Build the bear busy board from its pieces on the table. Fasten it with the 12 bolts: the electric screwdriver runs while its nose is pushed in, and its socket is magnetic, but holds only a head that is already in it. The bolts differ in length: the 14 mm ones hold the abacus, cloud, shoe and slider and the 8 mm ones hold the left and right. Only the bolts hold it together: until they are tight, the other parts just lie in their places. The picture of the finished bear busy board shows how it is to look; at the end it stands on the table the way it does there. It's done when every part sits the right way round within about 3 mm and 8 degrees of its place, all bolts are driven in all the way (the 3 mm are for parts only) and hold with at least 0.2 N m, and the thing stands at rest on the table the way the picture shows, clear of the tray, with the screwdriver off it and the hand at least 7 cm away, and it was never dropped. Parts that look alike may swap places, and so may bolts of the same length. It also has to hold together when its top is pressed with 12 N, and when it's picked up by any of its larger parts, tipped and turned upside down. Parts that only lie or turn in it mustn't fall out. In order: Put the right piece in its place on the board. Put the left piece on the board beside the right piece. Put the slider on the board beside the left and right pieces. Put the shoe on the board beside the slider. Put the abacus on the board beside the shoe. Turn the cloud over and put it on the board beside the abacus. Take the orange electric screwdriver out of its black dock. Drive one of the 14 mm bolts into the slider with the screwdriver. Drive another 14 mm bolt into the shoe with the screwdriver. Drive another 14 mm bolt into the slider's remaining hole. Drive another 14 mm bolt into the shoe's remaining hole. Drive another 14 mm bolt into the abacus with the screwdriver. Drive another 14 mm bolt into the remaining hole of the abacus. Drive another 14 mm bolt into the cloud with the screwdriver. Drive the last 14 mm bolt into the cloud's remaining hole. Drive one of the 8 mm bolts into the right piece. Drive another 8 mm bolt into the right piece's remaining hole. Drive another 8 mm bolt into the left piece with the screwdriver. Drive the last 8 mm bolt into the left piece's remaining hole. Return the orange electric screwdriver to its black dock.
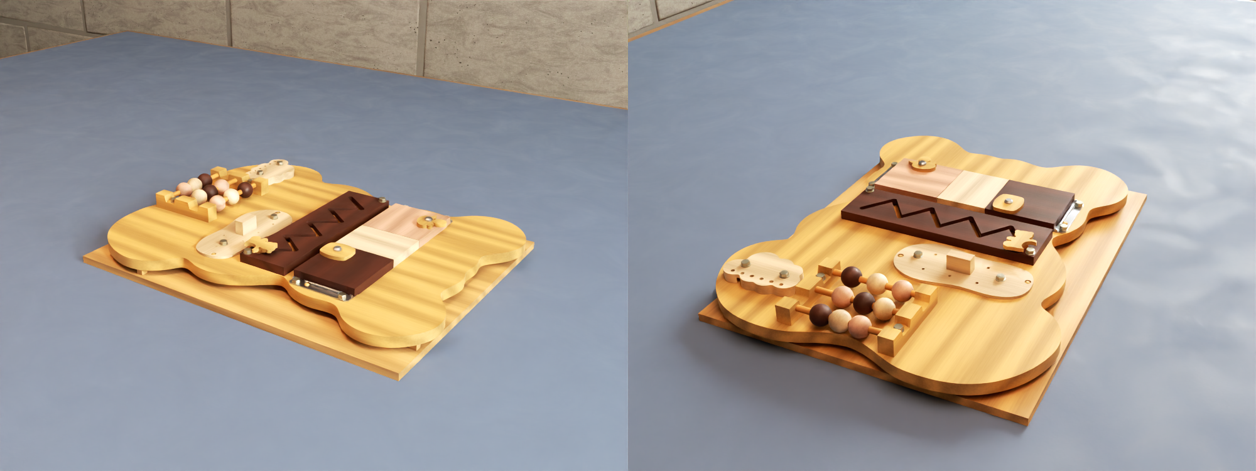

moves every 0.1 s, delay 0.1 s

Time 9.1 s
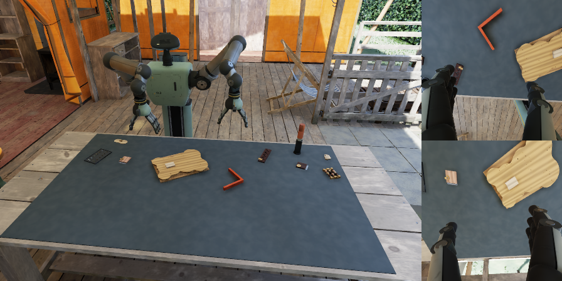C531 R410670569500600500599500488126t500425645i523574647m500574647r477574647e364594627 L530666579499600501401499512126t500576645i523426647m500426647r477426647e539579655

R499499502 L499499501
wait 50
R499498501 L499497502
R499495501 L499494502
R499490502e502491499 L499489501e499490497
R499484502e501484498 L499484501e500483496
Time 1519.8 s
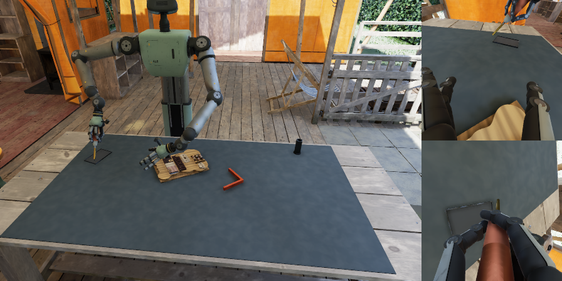C531 R321711610493587451474451417025t500487643i523490642m500530647r477497644e286609700 L405723581410542510511500599126t500576645i523398630m500426647r477398629e506651628

R497483484517467518500
R497484483517466516500
R497484482517465513500r500494497
R497484482518465511500e513514455
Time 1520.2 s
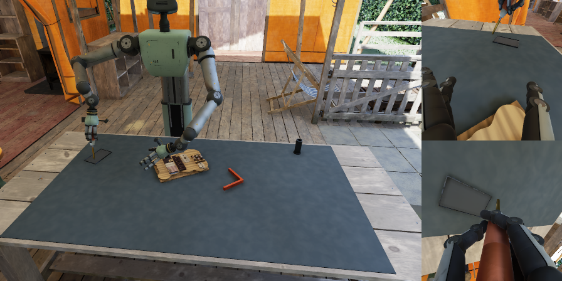C531 R318704602492595470531474409025t500487643i523490642m500530647r477497644e289616686 L405723581410542510511500599126t500576645i523398630m500426647r477398629e506651628

R498485483518465510500e514504451
R499486483517464508500e514491449
R499487486514470505500e512485457
R499490491510481503500e510487470
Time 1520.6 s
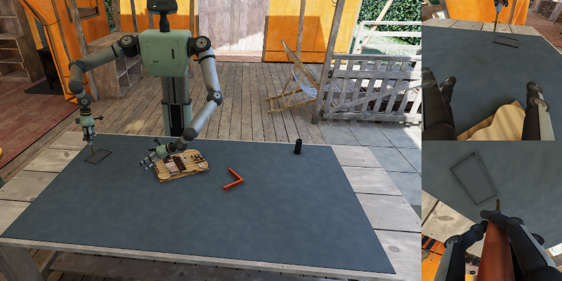C531 R317699595490599490575501434025t500487643i523490642m500530647r477497644e294614667 L405723581410542510511500599126t500576645i523398630m500426647r477398629e507651628

R500494496505490502500m500468490
hold
hold
hold
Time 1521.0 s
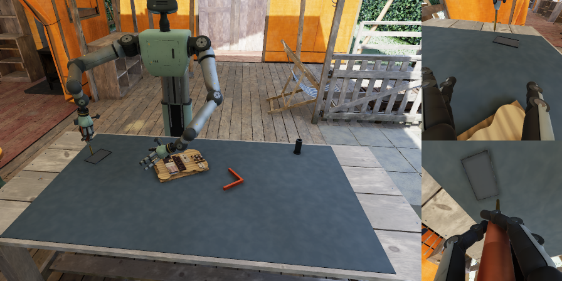C531 R316698594489599494580505441025t500487643i523490642m500530648r477497644e296612664 L405723581410542510511500599126t500576645i523398630m500426647r477398629e506651628

hold
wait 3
Ri500500501
Ri500500501
Ri500499500
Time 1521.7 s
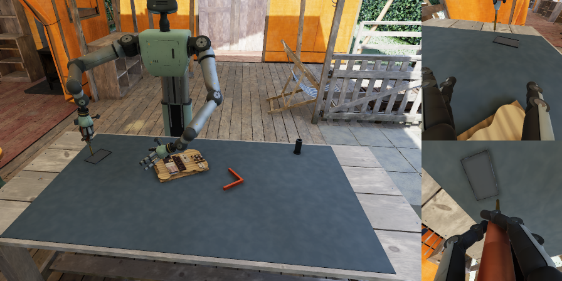C531 R316698594489599494580505441025t500487643i523490643m500530648r477497644e296612663 L405723581410542510511500599126t500576645i523398630m500426647r477398629e506651628

Ri500498498
hold
Ri500499499
hold
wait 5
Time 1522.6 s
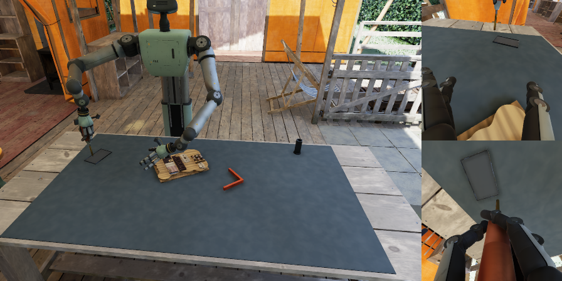C531 R316698594489599494580505441025t500487643i523490642m500530648r477497644e296612663 L405723581410542510511500599126t500576645i523398630m500426647r477398629e506651628

hold
hold
hold
hold
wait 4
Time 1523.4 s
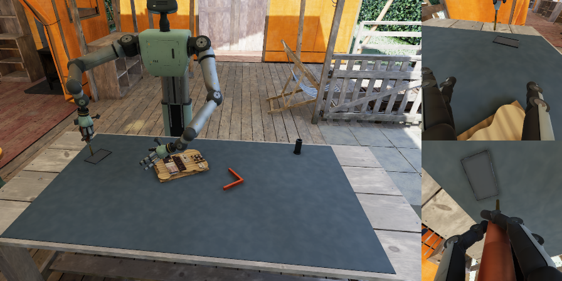C531 R316698594489599494580505441025t500487643i523490642m500530648r477497644e296612663 L405723581410542510511500599126t500576645i523398630m500426647r477398629e506651628

hold
hold
hold
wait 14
B500503500
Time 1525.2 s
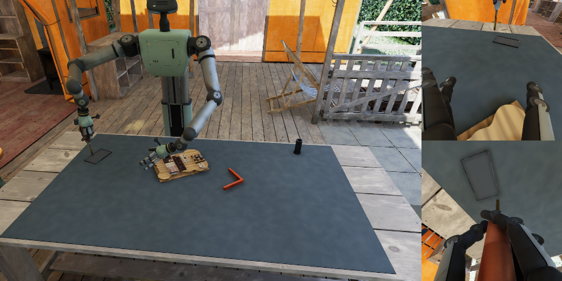C531 R316698594489599494580505441025t500487643i523490642m500530648r477497644e296612663 L405723581410542510511500599126t500576645i523398630m500426647r477398629e506651628

B501510500
B502520500
B503530500
R505496500 B504540500
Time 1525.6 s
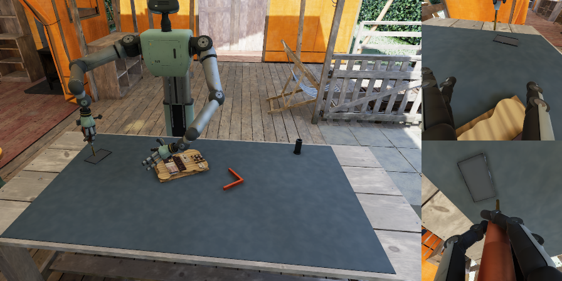C531 R323699593490599494580504441025t500487643i523490642m500530648r477497644e304612662 L412723580410542510511500599126t500576645i523398630m500426647r477398629e514651627

B505548501
B506555501
Rr500493496 B506560501
B507563500
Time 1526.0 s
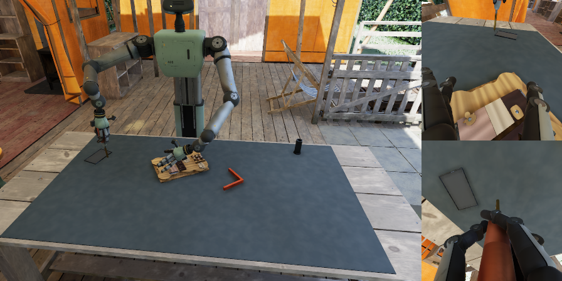C531 R348698587489599494580505441025t500487643i523490642m500530648r477497644e327612656 L437723574410542510511500599126t500576645i523398630m500426647r477398629e538651622

B507565500
Rr500494497 B507566501
B506566501
B506562501
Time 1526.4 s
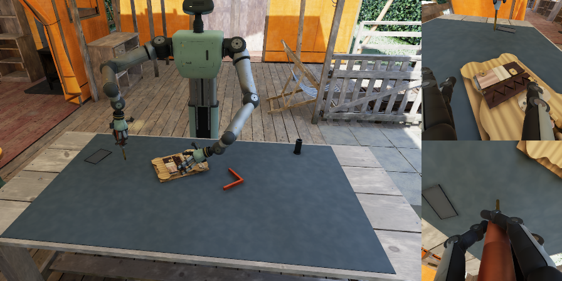C531 R376698581489599494580505441025t500487643i523490642m500530648r477497644e355612650 L465723568410542510511500599126t500576645i523398630m500426647r477398629e566651616

B506559501
B506553501
B505545500
B504537500
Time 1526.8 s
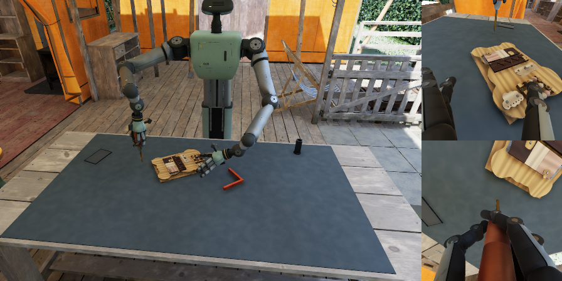C531 R401698575489599494581505441025t500487643i523490642m500530648r477497644e379612645 L489723563410542510511500599126t500576645i523398630m500426647r477398629e590651611

Rm500468489 B503528500
B502518500
B500508500
hold
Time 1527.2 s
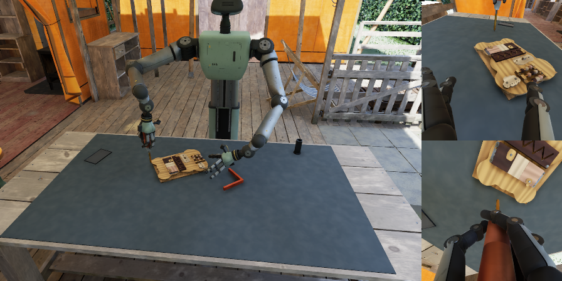C531 R409698574489599494581505441025t500487643i523490642m500530648r477497644e388612643 L498723561410542510511500599126t500576645i523398630m500426647r477398629e598651610

R498499502500500499500
Rr500495498
hold
hold
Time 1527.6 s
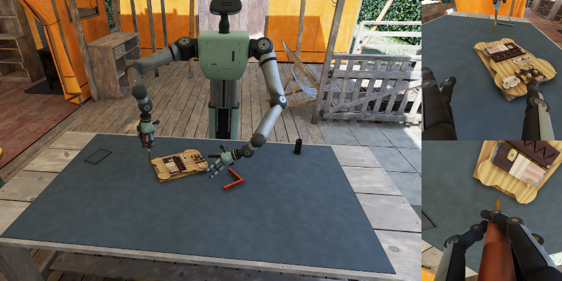C531 R408698574490599494581505441025t500487643i523490642m500530648r477497644e387612643 L497723562410542510511500599126t500576645i523398630m500426647r477398629e598651610

Rr500494497
hold
hold
hold
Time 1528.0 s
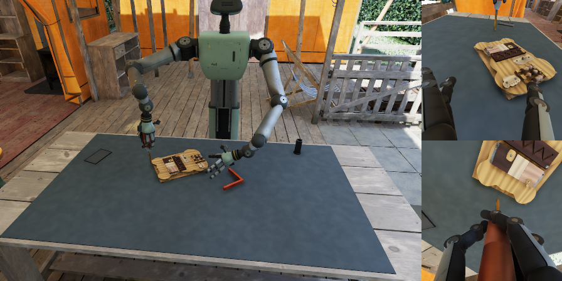C531 R408698574490599494581505441025t500487643i523490642m500530648r477497644e387612643 L497723562410542510511500599126t500576645i523398630m500426647r477398629e598651610

hold
hold
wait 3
R502498501
R506498500
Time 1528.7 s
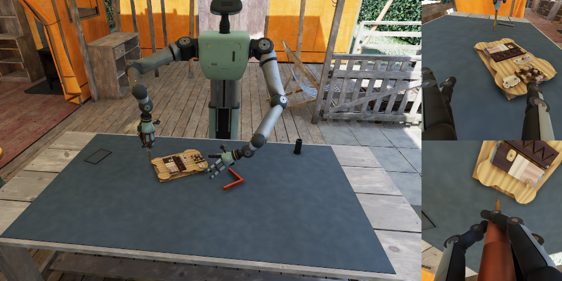C531 R408698574490599494581505441025t500487643i523490642m500530648r477497644e387612643 L497723562410542510511500599126t500576645i523398630m500426647r477398629e598651610

R512497499e504498491
R519496496500500501500e507495485
R527496494e511494479
R535496493500500501500e514493474
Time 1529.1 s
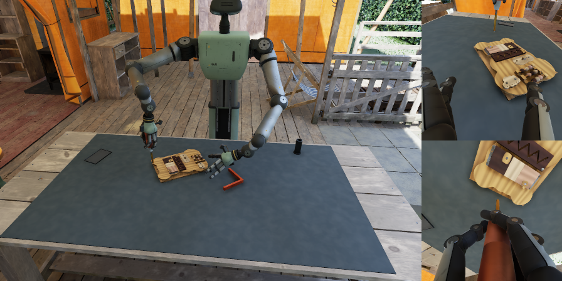C531 R414698572489599494581505441025t500487643i523490642m500530648r477497644e390610638 L497723562410542510511500599126t500576645i523398630m500426647r477398629e598650610

R541497493500500501500e518491469
R545497492501500501500e522488465
R545496492501500501500e526485464
R541496493500500502500e526485468
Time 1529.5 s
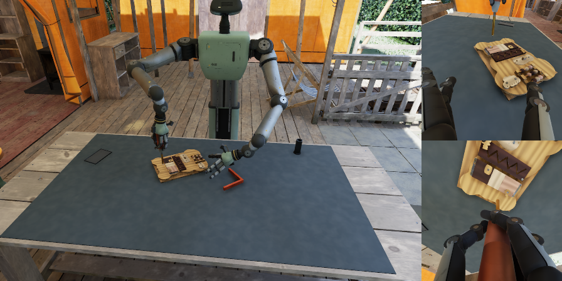C531 R432698568488599495581507441025t500487643i523490642m500530648r477497644e399605624 L497723562410542510511500599126t500576645i523398630m500426647r477398629e598651610

R535498494e526486472
R529503496e523490477
R523506497500500500500e521494481
R515507498
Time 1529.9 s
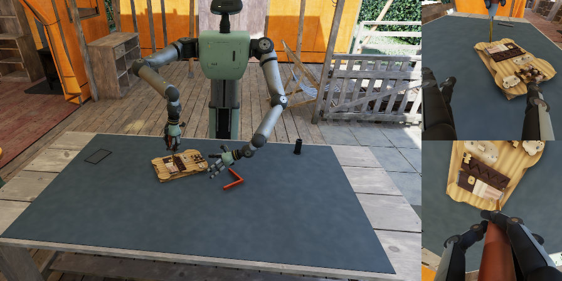C531 R447699566486599495580509441025t500487643i523490642m500530648r477497644e408601614 L497723562410542510511500599126t500576645i523398630m500426647r477398629e598651610

R509505499500500500500e511498491
R504506502
R502503501e505497496
hold
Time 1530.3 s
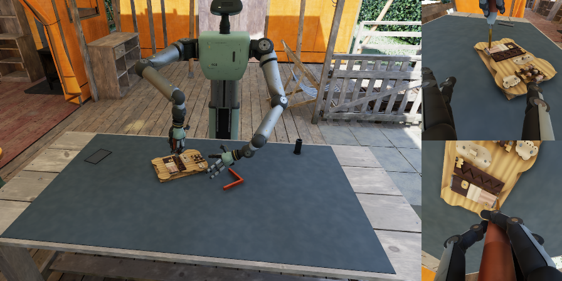C531 R450702565485599496580509441025t500487643i523490642m500530648r477497644e411600612 L497723562410542510511500599126t500576645i523398630m500426647r477398629e598651610

hold
hold
hold
hold
hold
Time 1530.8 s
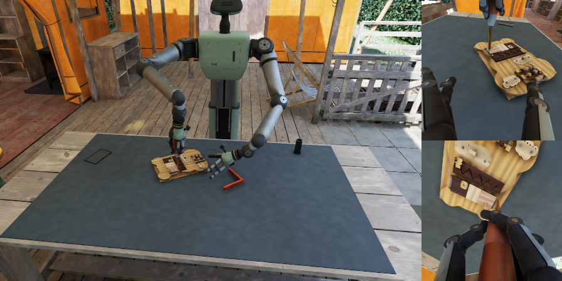C531 R450702565485599496580509441025t500487643i523490642m500530648r477497644e411600611 L497723562410542510511500599126t500576645i523398630m500426647r477398629e598651610

hold
hold
hold
hold
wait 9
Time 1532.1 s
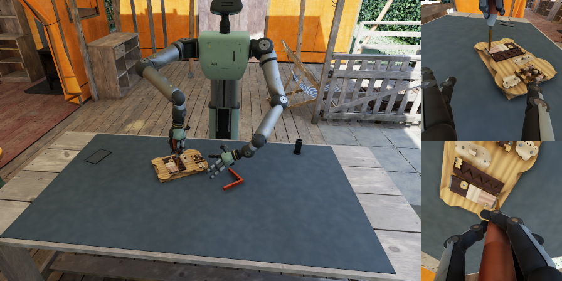C531 R450702565485599496580509441025t500487643i523490642m500530648r477497644e411600611 L497723562410542510511500599126t500576645i523398630m500426647r477398629e598651610

hold
hold
hold
hold
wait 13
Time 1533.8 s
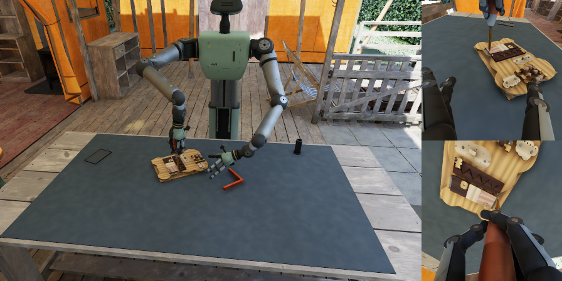C531 R450702565485599496580509441025t500487643i523490642m500530648r477497644e411600611 L497723562410542510511500599126t500576645i523398630m500426647r477398629e598651610

hold
hold
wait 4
Ri500500501
hold
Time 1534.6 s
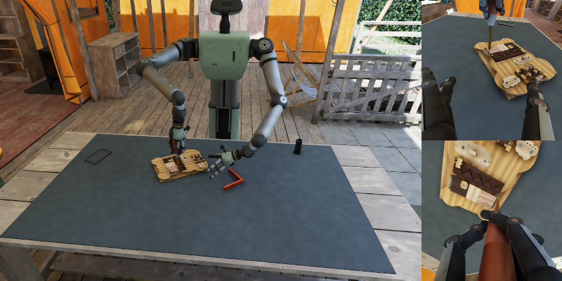C531 R450702565485599496580509441025t500487643i523490643m500530648r477497644e411600611 L497723562410542510511500599126t500576645i523398630m500426647r477398629e598651610

Ri500499500
Ri500499499
Ri500498498
hold
R501502498502500502500i500499499
R502505494504500505500e525499483
R505507493505500507500
R508506494505500507500e536500480
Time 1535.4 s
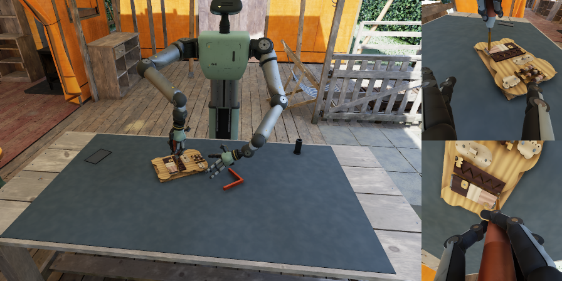C531 R450704563480598500580516442025t500487643i523490642m500530648r477497644e419600606 L497723562410542510511500599126t500576645i523398630m500426647r477398629e598651610

R506505498
R502502500501500502500e512497494
R500502503500500501500
R500500501e506496497
